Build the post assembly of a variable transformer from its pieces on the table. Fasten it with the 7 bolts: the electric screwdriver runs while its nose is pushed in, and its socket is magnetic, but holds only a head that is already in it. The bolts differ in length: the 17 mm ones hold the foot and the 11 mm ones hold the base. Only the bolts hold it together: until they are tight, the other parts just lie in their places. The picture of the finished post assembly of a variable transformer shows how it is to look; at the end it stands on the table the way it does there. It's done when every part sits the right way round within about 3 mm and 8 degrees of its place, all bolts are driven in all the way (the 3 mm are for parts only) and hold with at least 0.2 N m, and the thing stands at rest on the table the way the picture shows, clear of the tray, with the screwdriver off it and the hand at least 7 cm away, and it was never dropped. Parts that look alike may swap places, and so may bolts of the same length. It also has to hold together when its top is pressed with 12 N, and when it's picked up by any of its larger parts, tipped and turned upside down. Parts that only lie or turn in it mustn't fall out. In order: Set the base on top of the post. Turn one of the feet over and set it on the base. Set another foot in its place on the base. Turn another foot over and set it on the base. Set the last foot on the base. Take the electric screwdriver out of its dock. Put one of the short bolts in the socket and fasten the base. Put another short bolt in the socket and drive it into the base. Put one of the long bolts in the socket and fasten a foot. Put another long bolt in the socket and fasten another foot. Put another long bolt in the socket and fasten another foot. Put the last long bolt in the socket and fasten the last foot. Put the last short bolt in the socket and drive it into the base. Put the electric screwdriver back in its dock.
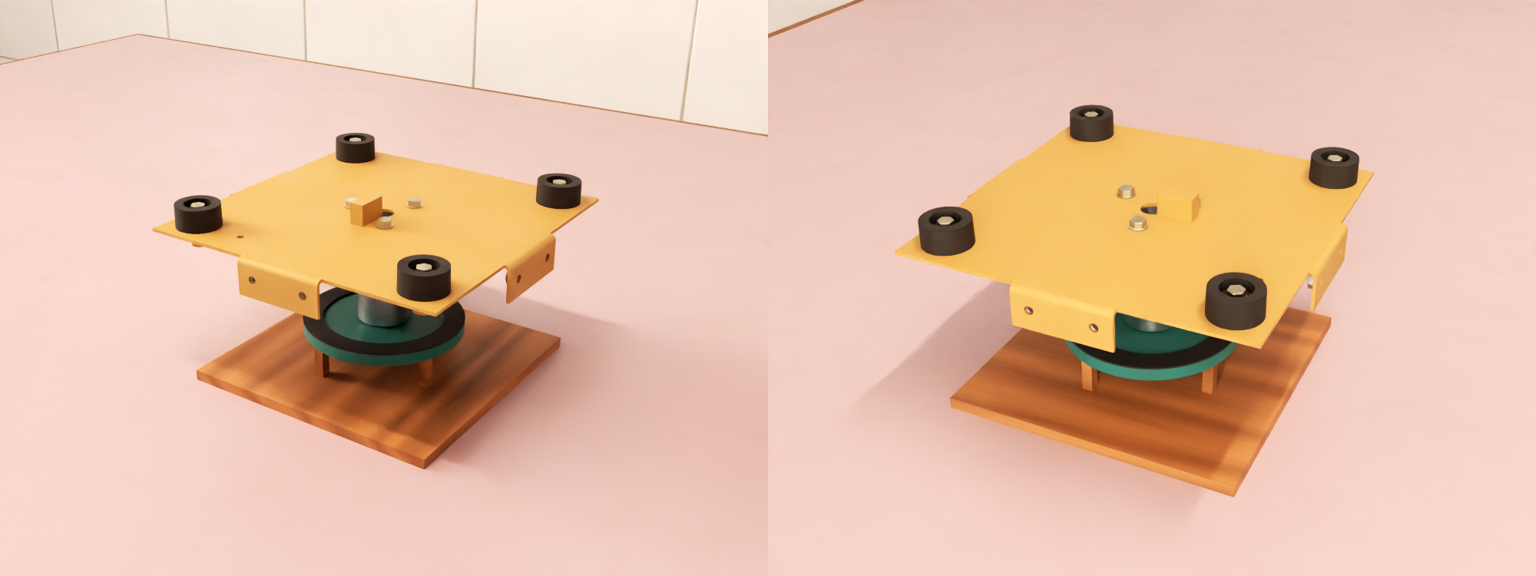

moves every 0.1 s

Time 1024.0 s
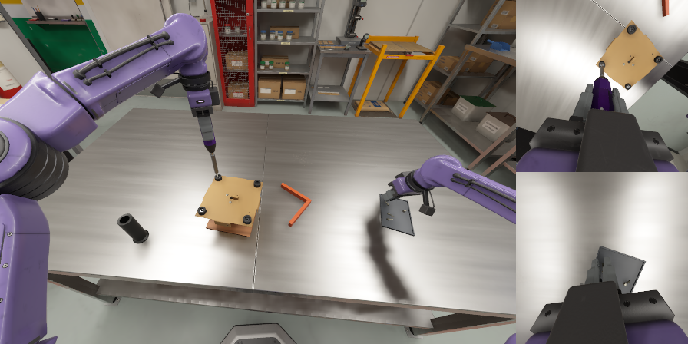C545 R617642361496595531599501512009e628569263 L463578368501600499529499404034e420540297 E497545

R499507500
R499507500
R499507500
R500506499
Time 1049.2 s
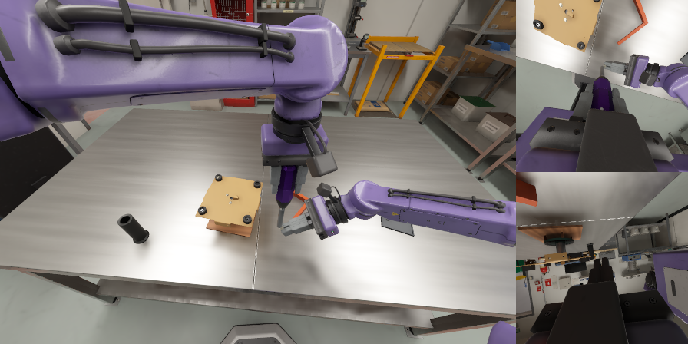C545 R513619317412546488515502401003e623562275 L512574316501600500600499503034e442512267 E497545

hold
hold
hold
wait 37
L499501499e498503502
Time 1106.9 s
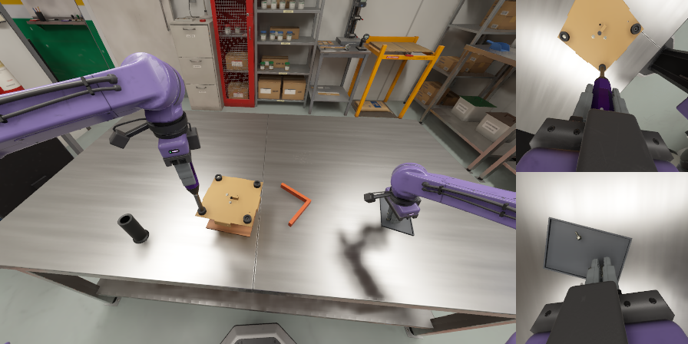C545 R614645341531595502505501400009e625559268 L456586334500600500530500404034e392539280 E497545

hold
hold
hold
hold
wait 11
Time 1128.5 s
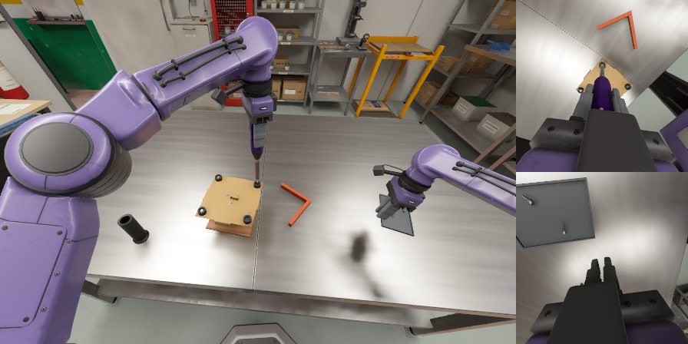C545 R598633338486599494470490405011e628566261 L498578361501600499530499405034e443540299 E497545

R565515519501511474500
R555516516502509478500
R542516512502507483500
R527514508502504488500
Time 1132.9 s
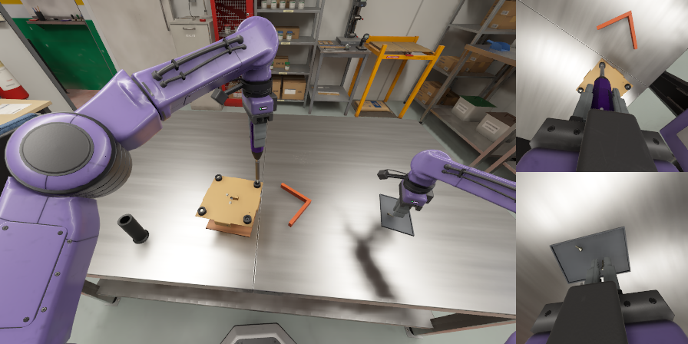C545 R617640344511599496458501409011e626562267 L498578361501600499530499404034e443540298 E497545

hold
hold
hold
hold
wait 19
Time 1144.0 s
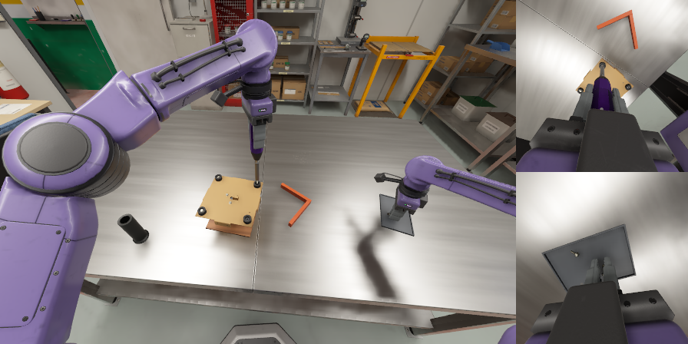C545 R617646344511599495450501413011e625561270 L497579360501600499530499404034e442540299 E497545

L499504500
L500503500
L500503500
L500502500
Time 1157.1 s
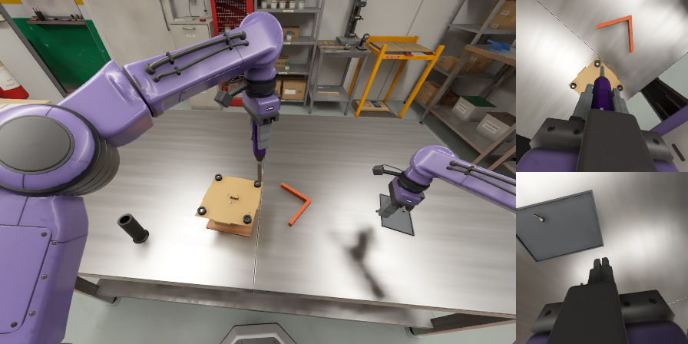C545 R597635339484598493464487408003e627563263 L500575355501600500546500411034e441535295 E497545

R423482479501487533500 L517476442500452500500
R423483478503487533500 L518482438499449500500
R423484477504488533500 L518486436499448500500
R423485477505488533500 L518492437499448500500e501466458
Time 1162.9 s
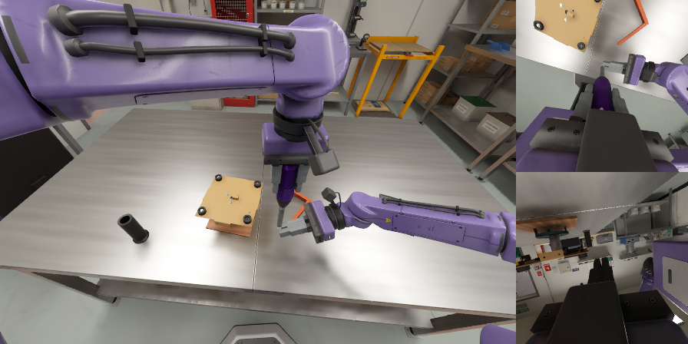C545 R511619316405527486514501401003e623570276 L512574317500600500600500504034e441513270 E497545

L500505500
L500506500
R500499500 L500505500
L500505500
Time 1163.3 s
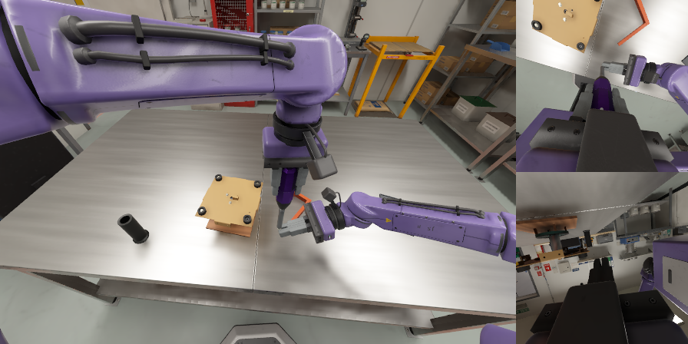C545 R511619316405527486514501401003e623570276 L512576317500600500600500504034e441513270 E497545

L500503500
L500503500500503500500
L500501499500510500500
L499500499500517500500e492505510
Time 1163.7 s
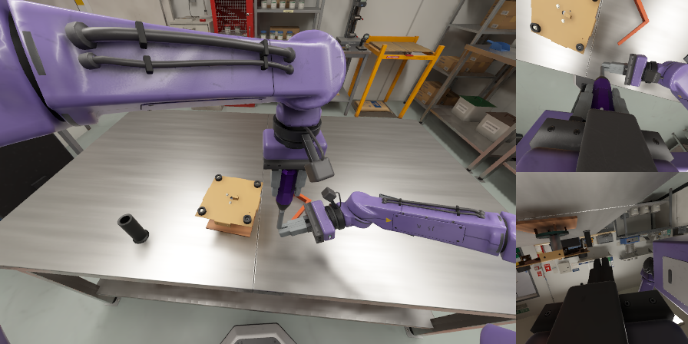C545 R512619316405527486514501401003e623570276 L512577317500600500600500499034e441513271 E497545

R500499499 L499500499500523499500
L499500500500525499500
L499500500500526500500
L500500500500526500500
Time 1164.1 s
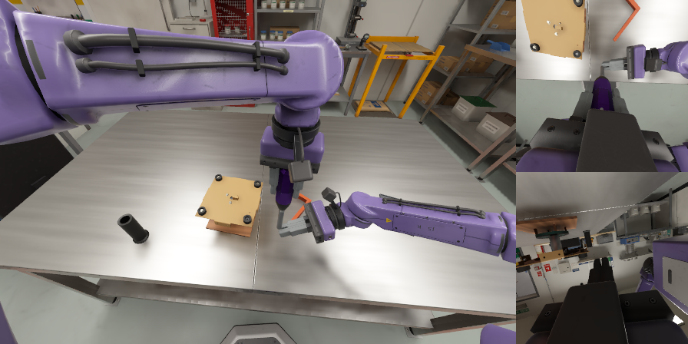C545 R512619316405528486514501401003e624570275 L512577317501600500596499473034e438515274 E497545

L500501500500526500500
L500501499500526500500
L499501499500526500500
L499501499500526500500e493510513
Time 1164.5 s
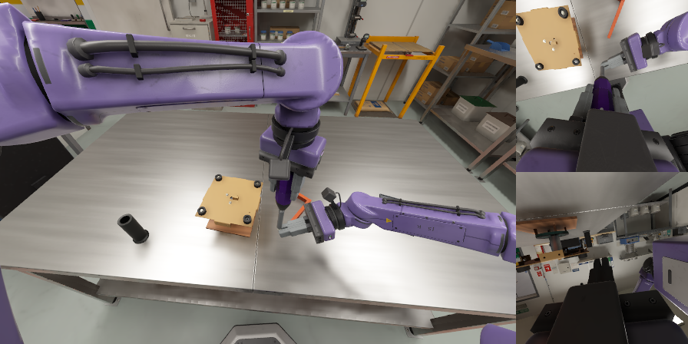C545 R512620316405528486514501401003e623570275 L512577316501600500585500447034e436517277 E497545

R500499500500500501500 L500501499499526500500
L500501500499526500500
L500501500499526500500
R500498500 L500501500500526500500
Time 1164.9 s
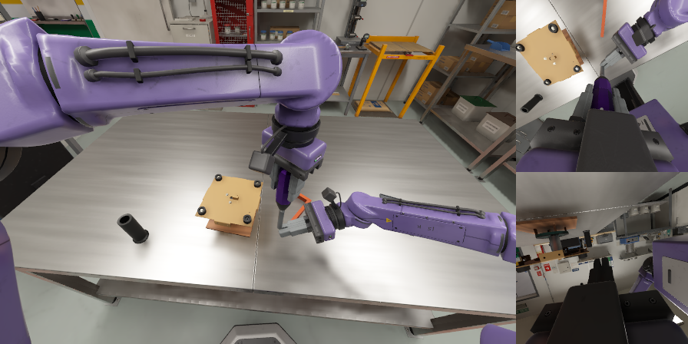C545 R512619316405527486515501401003e623570275 L512577316501600500567499426034e435520281 E497545

L499500500500526500500
L499500499500526500500
L499501500500526500500e496511513
L500501500500524501500
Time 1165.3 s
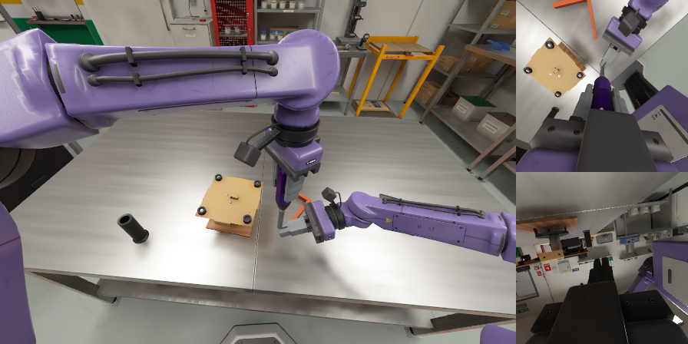C545 R512619316405527486514501401003e623570276 L512577316501600500544499410034e433522284 E497545

L500502500500518501500
L500502500500512501500
L499502500500507500500
L499502499500505500500
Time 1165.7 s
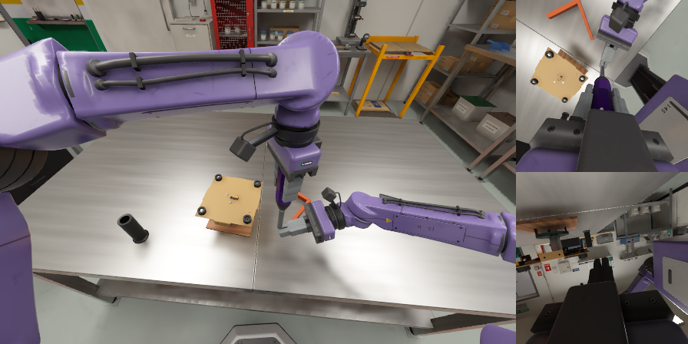C545 R511619316405527487514501401003e623570275 L512577316501600500531499405034e432525287 E497545

hold
hold
hold
hold
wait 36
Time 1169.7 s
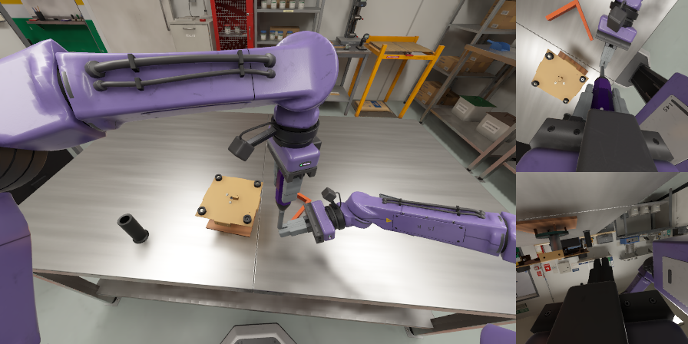C545 R511619316405527486514501401003e623570276 L512577316501600500529499404034e432525287 E497545

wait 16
L500499500500499501500
L500496500500498501500
L500494500500490501500
L499495500500480500500
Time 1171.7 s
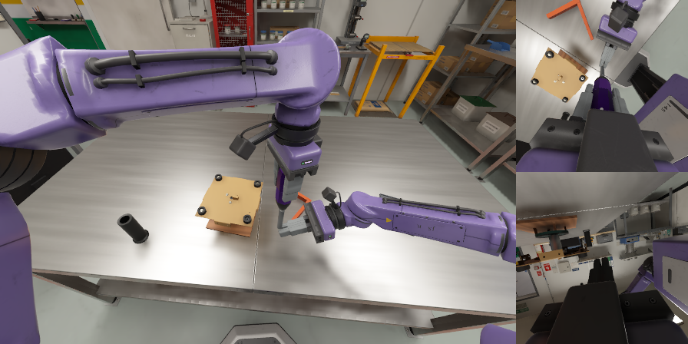C545 R511619316405527486514501401003e623570275 L512576316500600499533499406034e433524286 E497545

L499494500500467500500e505487487
L500494499500456500500
L501493499500448500500
L501494499500444500500e512482476
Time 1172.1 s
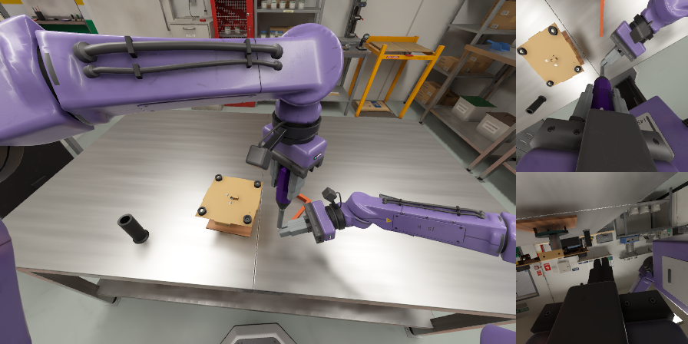C545 R512619316405527486514501401003e624571275 L512575316500600499571499430034e435520281 E497545

L501493500501444500500
L501494500501447500500
L500494500501453500500
L500495499500459500500
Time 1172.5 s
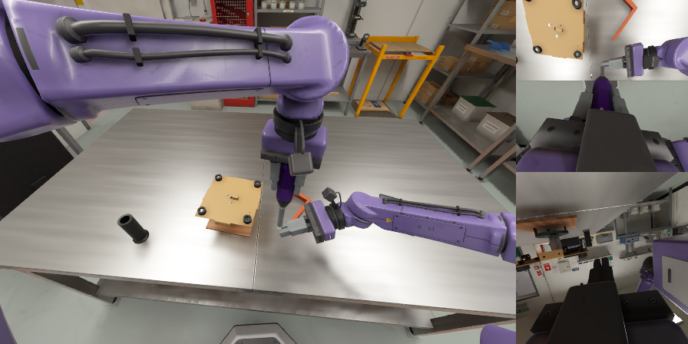C545 R512619316405527486514501401003e623570275 L512574317500600500598500478034e439515274 E497545

R500501500 L500495499500469500500e507493487
L500496500500478500500
L500497500500487500500
hold
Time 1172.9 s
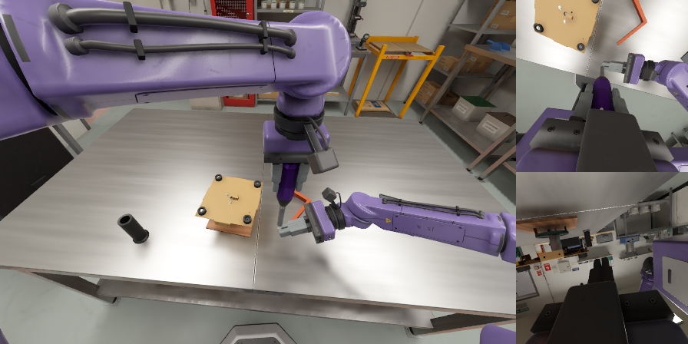C545 R512619316405527486514501401003e623571276 L512573317500600500600500502034e441513270 E497545

hold
hold
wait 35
L500500499
L500503499
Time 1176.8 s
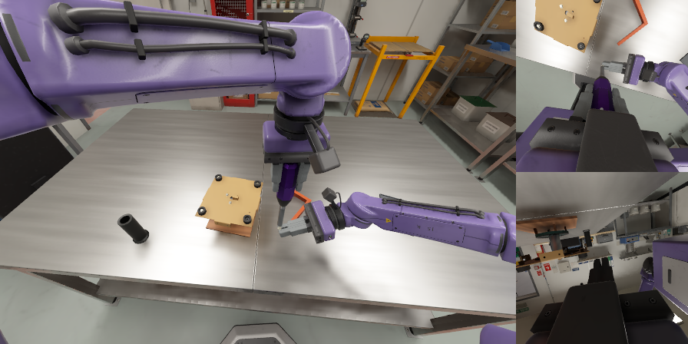C545 R512619316405527486514501401003e623571276 L512573317500600500600500503034e441513270 E497545

L500506499
L499507499
L499507500
R500499500 L500506500
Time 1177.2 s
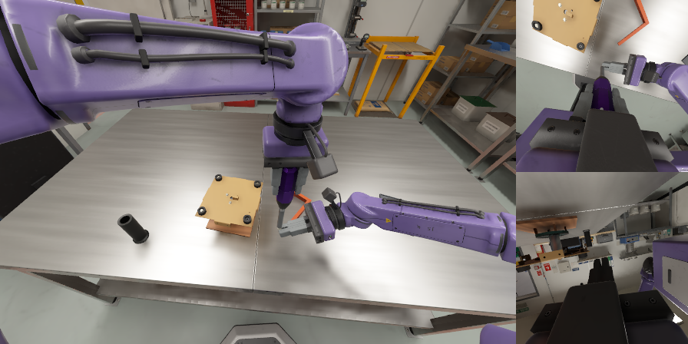C545 R512619316405527486514501401003e623571276 L512576317500600500600500503034e441513270 E497545

L500505499
L500504499
L500503499500503500500
R499499499 L500501500500510500500
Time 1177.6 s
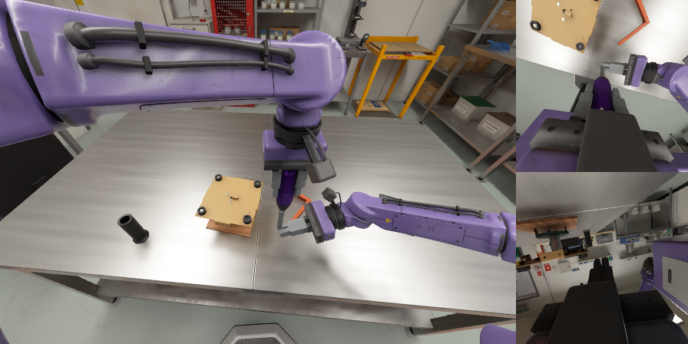C545 R512620316405527486514501401003e623570276 L512577317500600500600500502034e441513271 E497545

L500501500500517500500
L500500500500522500500
L499501500500525499500
L499500499500526499500
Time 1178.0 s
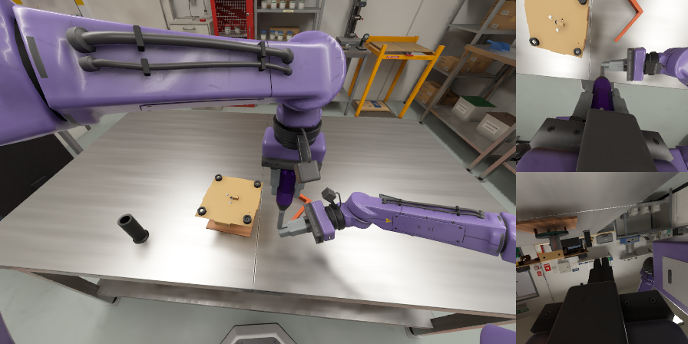C545 R511620316405527486514501401003e623570276 L512577317500600500598500479034e440514273 E497545

L499500499500526500500e490508513
L499500499500526500500
L499501500500526500500
L499501500500526500500
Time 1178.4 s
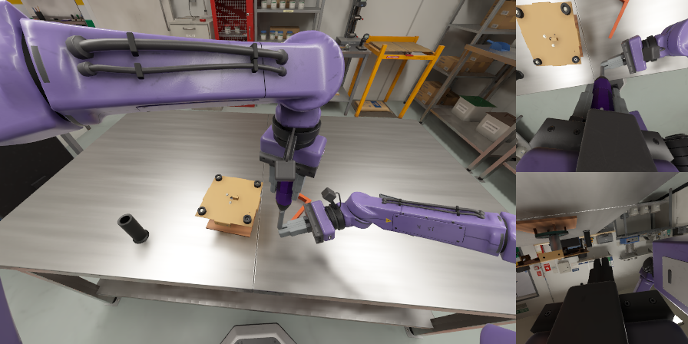C545 R511619316405527486514501401003e623570276 L512577316501600500588499453034e437517277 E497545

L499501500500526500500
L499501499500526501500
L499501499500526501500
L500501499500526501500
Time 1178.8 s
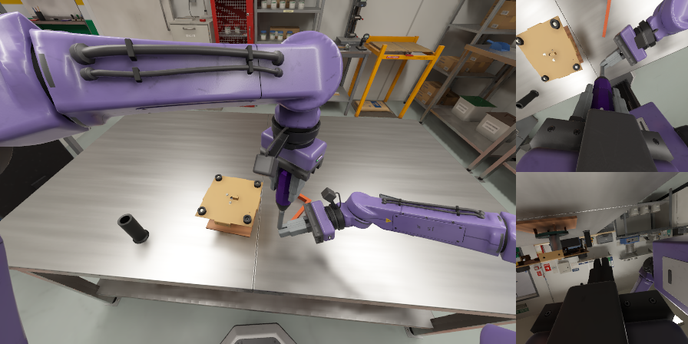C545 R511619316405527487514501401003e623570276 L512577316501600500572500431034e435519280 E497545

L500501500500526500500e495511514
L500500500500526500500
L500500501500526500500
L500501501500526500500
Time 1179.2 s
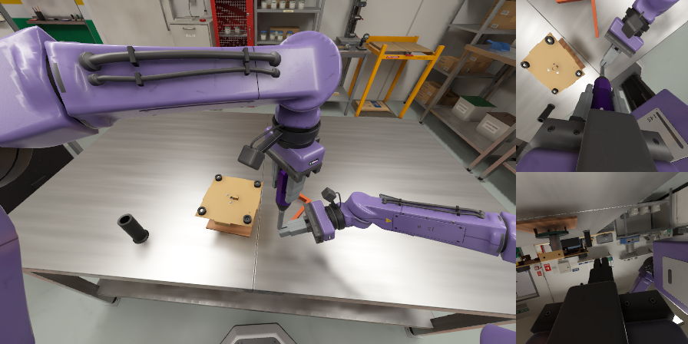C545 R511619316405527487514501401002e623570276 L512577316500600500550500413034e434522283 E497545

L500501500500523500500
L500501500500518500500
L499502500500512500500
L499502500500508500500
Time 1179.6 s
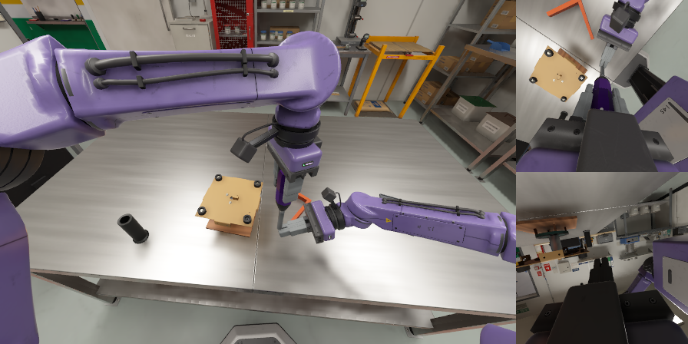C545 R511619316405527486514501401002e623570276 L512577316500600499532499405034e433524286 E497545

L500502500500505500500
hold
hold
hold
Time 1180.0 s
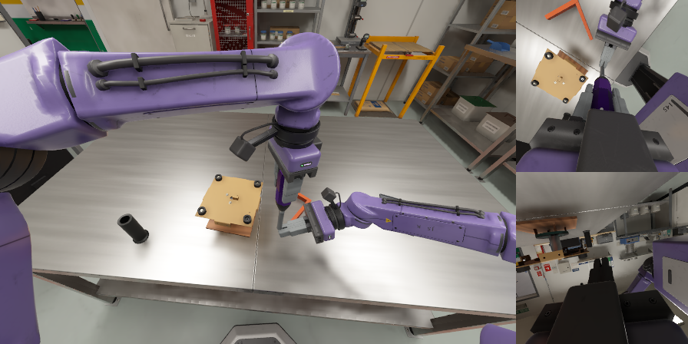C545 R511620316405527486514501401003e623570276 L512577316500600499529499404034e433524286 E497545

hold
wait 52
L499498500
L499494499500497500500
L499493499500488500500e500496496
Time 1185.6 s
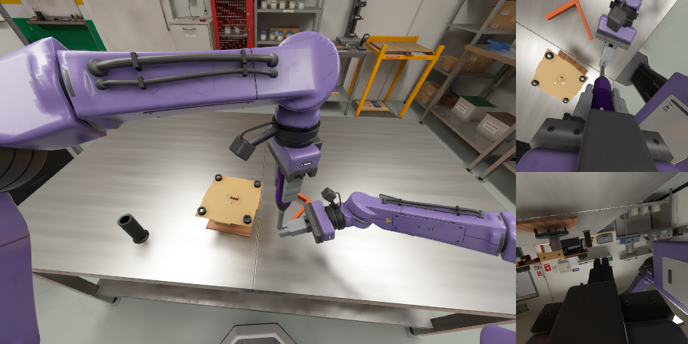C545 R511619316405527486514501401003e623570276 L512577316500600499529499404034e433524286 E497545

L500494499500478500500
L500494499500465500500
L501494499500454500500
L501494499501447500500e511481476
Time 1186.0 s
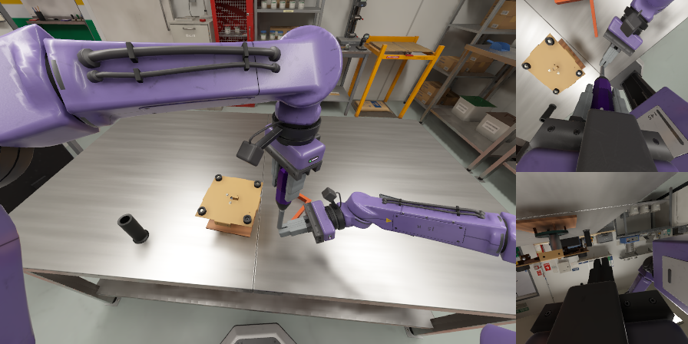C545 R511619316405527486514501401003e623570275 L512576316500600499557499418034e434521283 E497545

L501493500501444500500
L500493500501445500500
R500500500 L500494500500447500500
L500494500500454500500e512488480
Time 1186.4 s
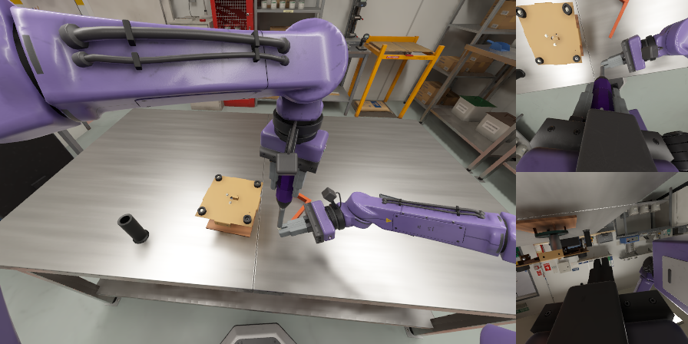C545 R511619316405527486514501401003e623570275 L512574316500600500593499463034e438515275 E497545

L500495500500461500500
L500496500501471500500
L500497500501480500500
L500498500501488500500
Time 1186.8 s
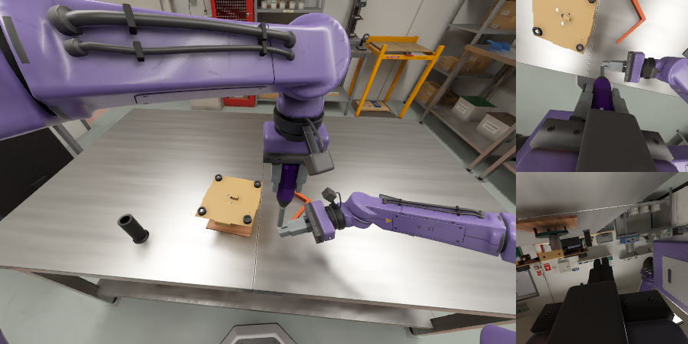C545 R512619316405527486514501401003e623570275 L512573317500600500600500498034e441513270 E497545

L499498500500494500500
hold
hold
hold
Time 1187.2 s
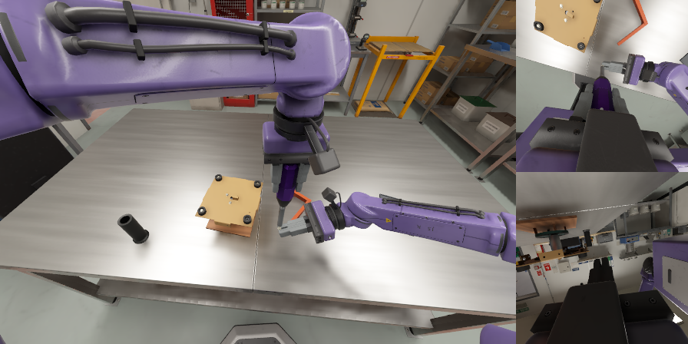C545 R512619316405527486514501401003e623570275 L512573317500600500600500504034e442513269 E497545

L500499499
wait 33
L500501500
L499504500
L499506500
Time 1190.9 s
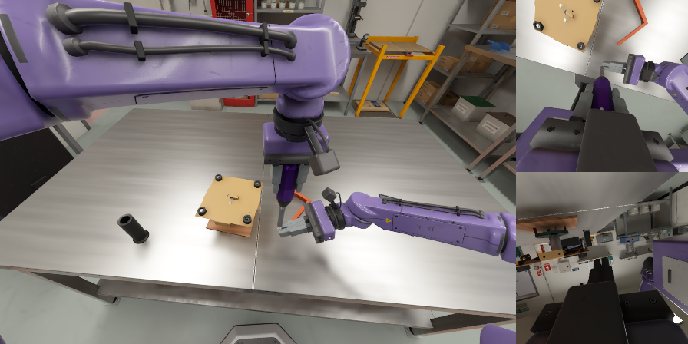C545 R512619316405527486514501401003e623571276 L512574317500600500600500503034e442513270 E497545

L499507499
L500506499
L500505499
L501504500
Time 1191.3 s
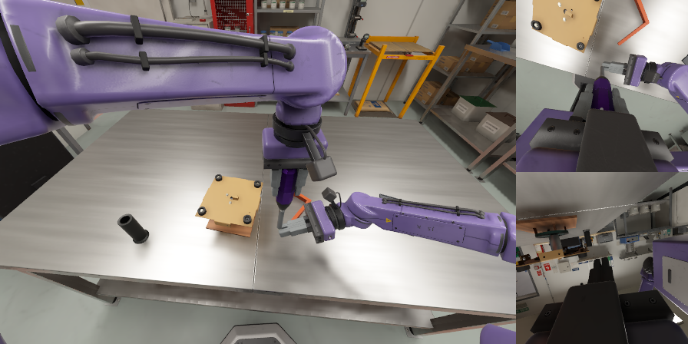C545 R512619316405527486514501401003e623571276 L512576316500600500600500503034e442513270 E497545

L500503500500501500500
L500502500500508500500
L500500500500516500500
L499500500500522500500e492507512
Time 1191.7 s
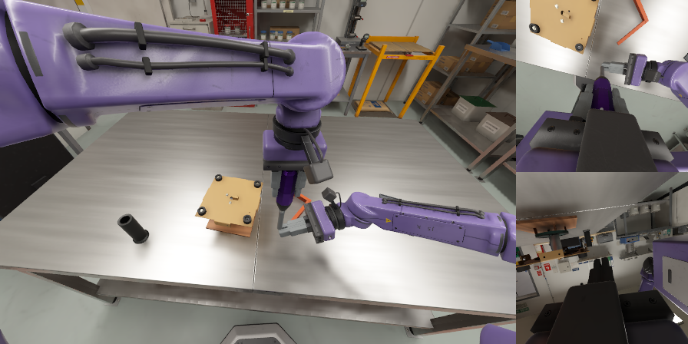C545 R511619316405527486514501401003e623570276 L512577317500600500600500497034e441513271 E497545

L499500500500525500500
L499500500500525500500
L500500500500526500500
R500499500500500500500 L500500500500526500500
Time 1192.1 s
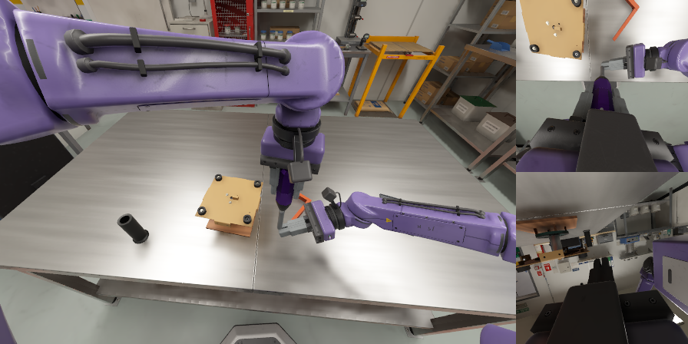C545 R511619316405527486514501401003e623570275 L512577316501600500596499471034e439515274 E497545

L500500500500526500500
L500500500500526500500
L499500500500526500500
R500499499 L499500500500526500500e492509513
